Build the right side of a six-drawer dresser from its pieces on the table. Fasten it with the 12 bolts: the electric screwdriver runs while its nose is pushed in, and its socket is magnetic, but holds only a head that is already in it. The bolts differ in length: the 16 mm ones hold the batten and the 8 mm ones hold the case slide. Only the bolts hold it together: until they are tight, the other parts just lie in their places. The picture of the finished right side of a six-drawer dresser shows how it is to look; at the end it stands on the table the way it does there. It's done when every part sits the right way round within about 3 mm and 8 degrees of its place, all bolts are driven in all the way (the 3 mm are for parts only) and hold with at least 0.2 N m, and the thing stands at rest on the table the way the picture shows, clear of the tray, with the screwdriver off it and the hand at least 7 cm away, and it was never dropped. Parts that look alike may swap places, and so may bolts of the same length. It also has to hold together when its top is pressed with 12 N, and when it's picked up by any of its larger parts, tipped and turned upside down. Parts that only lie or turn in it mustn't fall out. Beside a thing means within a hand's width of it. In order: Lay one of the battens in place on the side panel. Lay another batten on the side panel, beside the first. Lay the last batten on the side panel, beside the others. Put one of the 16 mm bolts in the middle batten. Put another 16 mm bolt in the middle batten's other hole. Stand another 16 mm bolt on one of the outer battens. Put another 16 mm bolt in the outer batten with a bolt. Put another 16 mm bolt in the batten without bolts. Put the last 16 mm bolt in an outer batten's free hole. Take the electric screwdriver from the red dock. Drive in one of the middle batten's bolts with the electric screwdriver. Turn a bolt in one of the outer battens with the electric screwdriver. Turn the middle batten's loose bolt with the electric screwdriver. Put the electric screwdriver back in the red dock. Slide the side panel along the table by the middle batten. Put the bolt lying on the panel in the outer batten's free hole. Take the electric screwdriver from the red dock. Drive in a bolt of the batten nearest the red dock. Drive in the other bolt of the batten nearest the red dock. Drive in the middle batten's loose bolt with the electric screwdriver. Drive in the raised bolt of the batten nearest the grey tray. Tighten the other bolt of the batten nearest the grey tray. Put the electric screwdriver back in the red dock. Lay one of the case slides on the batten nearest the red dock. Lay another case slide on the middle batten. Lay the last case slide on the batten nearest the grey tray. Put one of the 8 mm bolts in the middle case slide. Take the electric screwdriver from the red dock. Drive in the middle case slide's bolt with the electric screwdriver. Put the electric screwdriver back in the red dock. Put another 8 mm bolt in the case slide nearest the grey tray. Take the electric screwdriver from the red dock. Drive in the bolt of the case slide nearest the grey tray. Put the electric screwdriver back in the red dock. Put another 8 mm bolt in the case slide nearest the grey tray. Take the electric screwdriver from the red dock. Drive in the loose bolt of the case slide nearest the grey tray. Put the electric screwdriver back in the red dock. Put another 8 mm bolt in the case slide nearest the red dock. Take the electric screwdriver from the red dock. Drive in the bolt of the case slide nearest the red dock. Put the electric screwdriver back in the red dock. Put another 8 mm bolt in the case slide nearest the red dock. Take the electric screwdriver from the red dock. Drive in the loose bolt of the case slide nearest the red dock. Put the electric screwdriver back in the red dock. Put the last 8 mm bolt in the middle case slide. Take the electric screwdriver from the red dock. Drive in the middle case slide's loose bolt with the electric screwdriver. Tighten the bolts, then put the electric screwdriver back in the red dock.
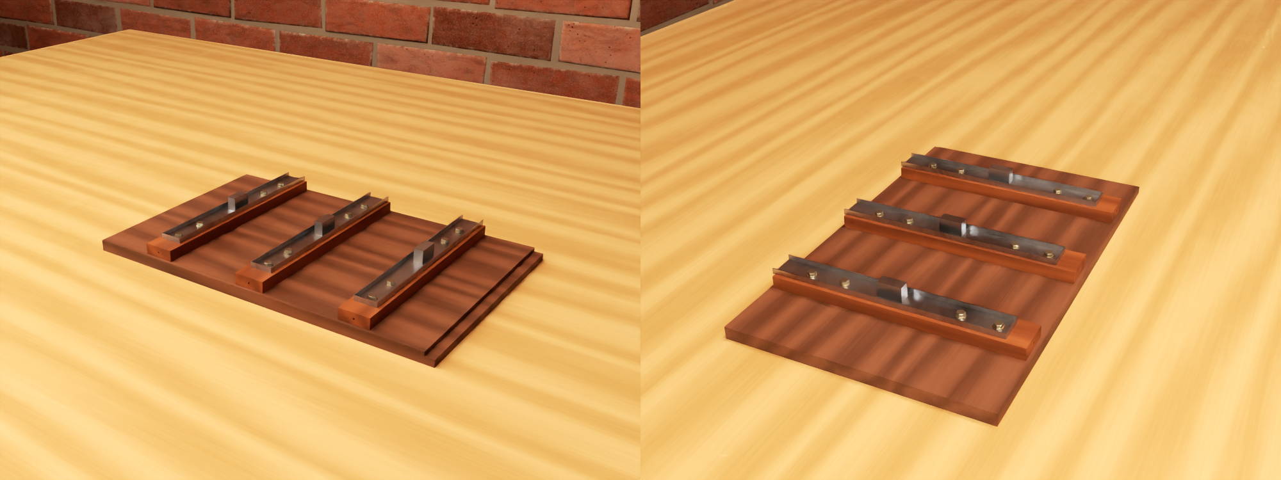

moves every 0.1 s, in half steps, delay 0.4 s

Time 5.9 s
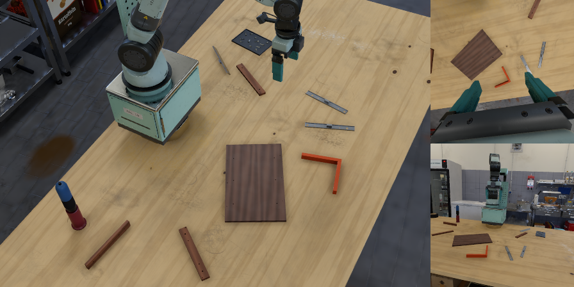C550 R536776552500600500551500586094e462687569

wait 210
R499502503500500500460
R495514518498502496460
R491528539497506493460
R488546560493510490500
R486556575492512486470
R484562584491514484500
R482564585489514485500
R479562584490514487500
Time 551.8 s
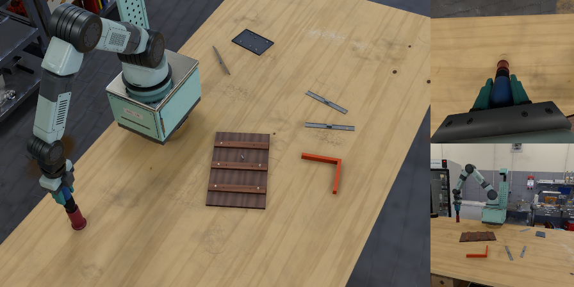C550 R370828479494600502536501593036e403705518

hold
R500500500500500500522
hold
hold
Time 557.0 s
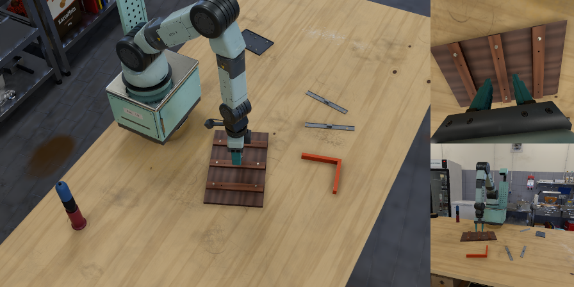C550 R497853531500600500511500599044e487714538

hold
hold
hold
hold
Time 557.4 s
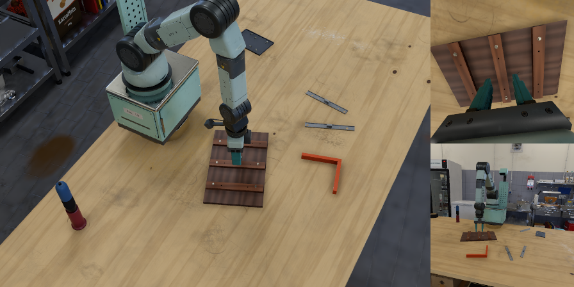C550 R497853531500600500511500599044e487714538

hold
hold
hold
hold
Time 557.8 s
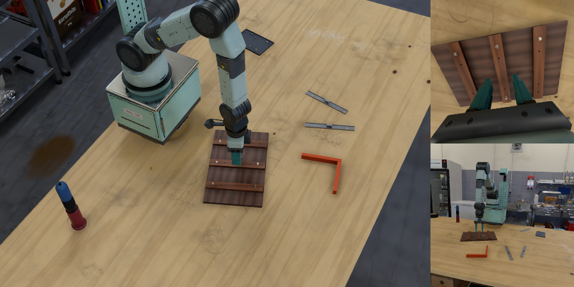C550 R497853531500600500511500599044e487714538

hold
hold
hold
hold
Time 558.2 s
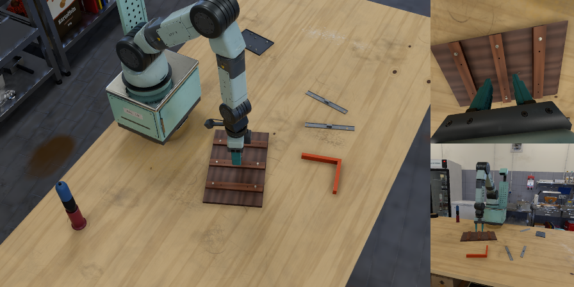C550 R497853531500600500511500599044e487714538

hold
hold
hold
hold
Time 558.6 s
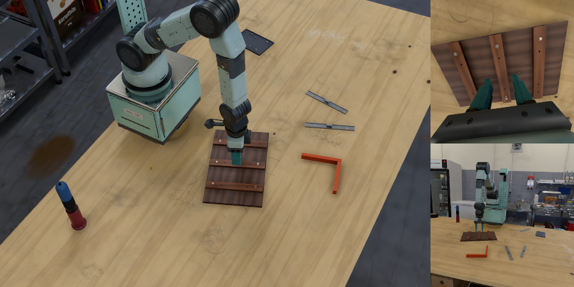C550 R497853531500600500511500599044e487714538

hold
hold
hold
hold
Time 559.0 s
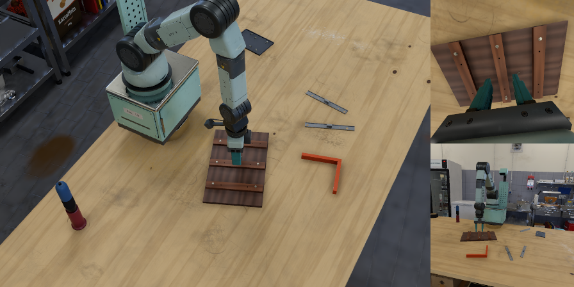C550 R497853531500600500511500599044e487714538

hold
hold
hold
hold
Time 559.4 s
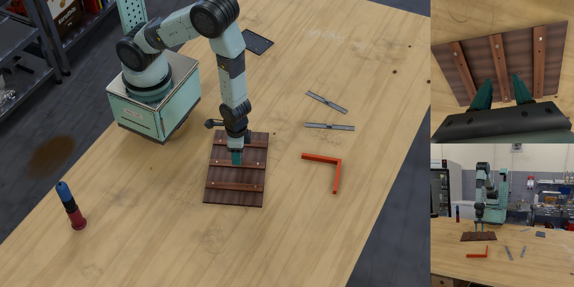C550 R497853531500600500511500599044e487714538

hold
hold
hold
hold
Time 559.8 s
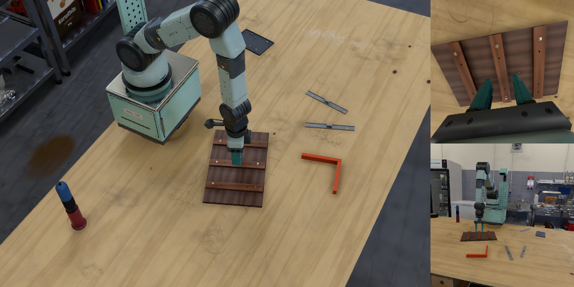C550 R497853531500600500511500599044e487714538

hold
hold
hold
hold
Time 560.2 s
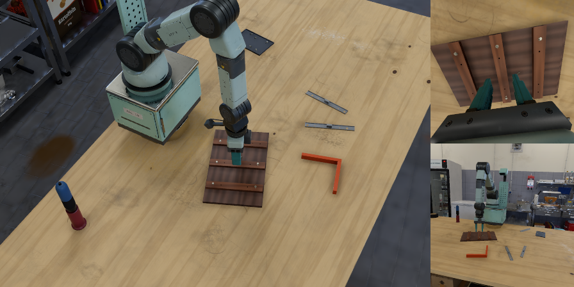C550 R497853531500600500511500599044e487714538

hold
hold
R493508503
R485520505499502498500
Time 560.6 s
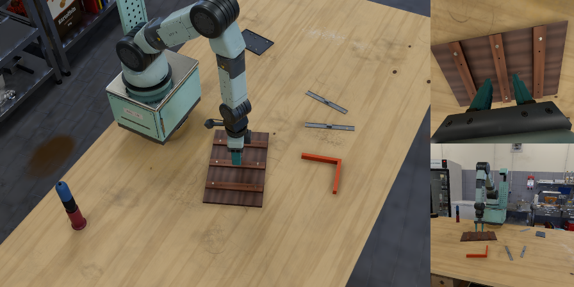C550 R497853531500600500511500599044e487714538

R478528506
R477528504
R482524504500502500500
R490522502
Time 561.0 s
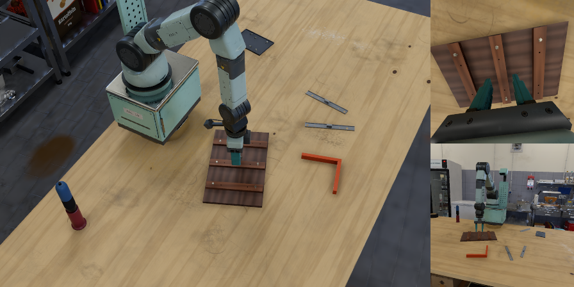C550 R496854531500600500511500599044e487714538

R496520502
R498518501
R500512500
hold
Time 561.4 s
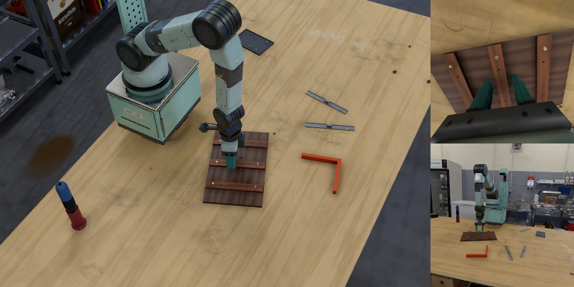C550 R493859532500600500513500599044e488719533

hold
R500500500500500500496
hold
R500500500500500500496
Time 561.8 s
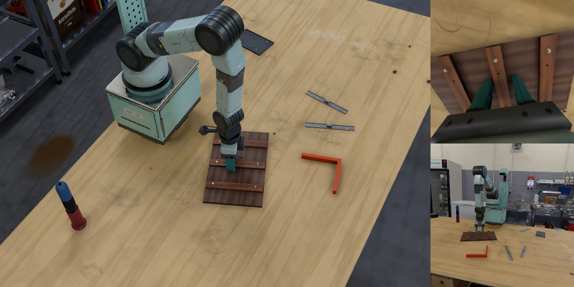C550 R492863532500600500513500599044e490722531

R500500500500500500496
R500500500500500500496
R500500500500500500496
R500500500500500500496
R500500500500500500496
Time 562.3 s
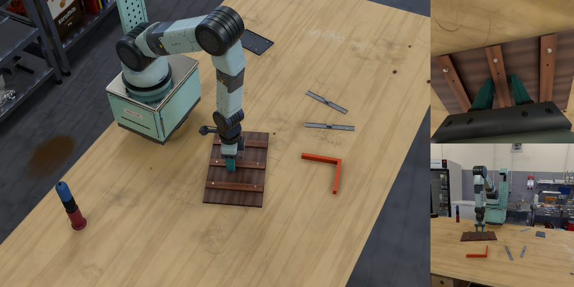C550 R492863532500600500513500599037e490723531

R500500500500500500496
R498500501500500500496
R499500503500500500496
R499500503500500500496
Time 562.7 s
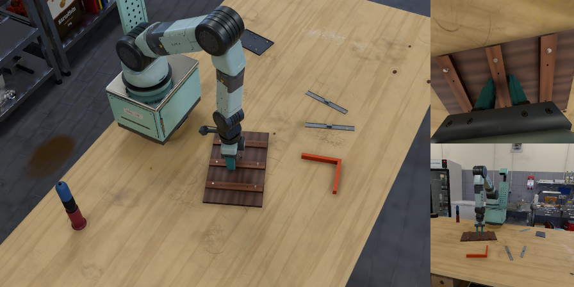C550 R492863532500600499513500599029e490723531

hold
R499500503500500500496
R499500503500500500505
hold
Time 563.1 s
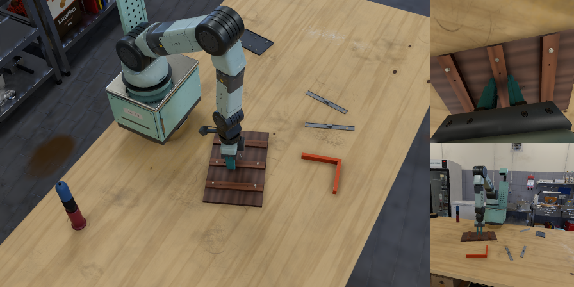C550 R492863532501600499513501599025e490723531

hold
hold
hold
hold
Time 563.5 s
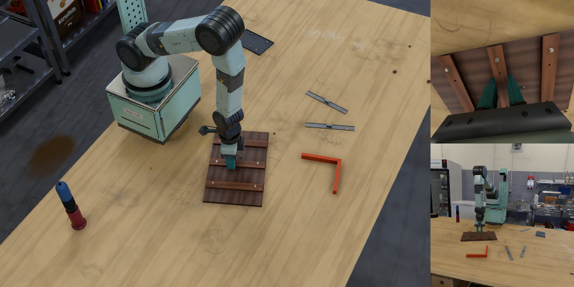C550 R492863532501600499513501599025e490723532

hold
R506500495501498502500
R517500484
R529500471500496500500
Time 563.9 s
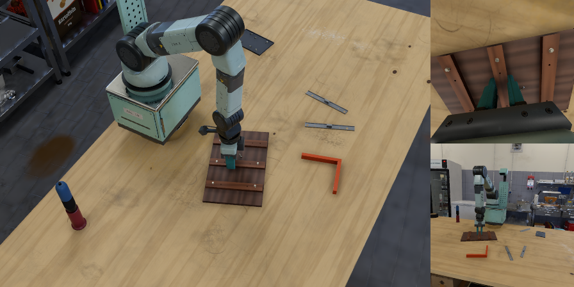C550 R492863532501600499513501599025e490723532

R534498465498496496500
R533498465498494496500
R533500465
R533498467499496498500
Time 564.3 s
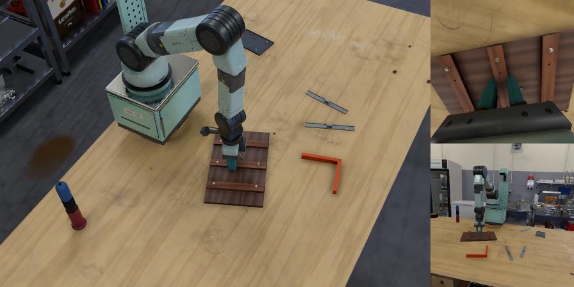C550 R494863530499600500512500599025e490723532

R532498468499496498500
R531498466500496500500
R527498468498496501500
R531498466497496499500
